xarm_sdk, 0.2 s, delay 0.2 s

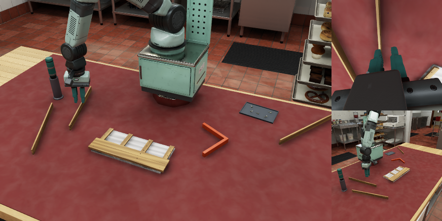R 304 -303 91, 4 -6 -100, -48 88 -7, 18. Camera 1157 458 811, -74 -32 -59, -39 92 -1
arm.set_servo_cartesian([304.0, -302.8, 90.7, -175.9, 0.2, -151.4])
arm.set_gripper_position(165)

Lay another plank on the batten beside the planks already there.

arm.set_servo_cartesian([263.1, -340.5, 62.7, -175.7, 0.2, -161.9])
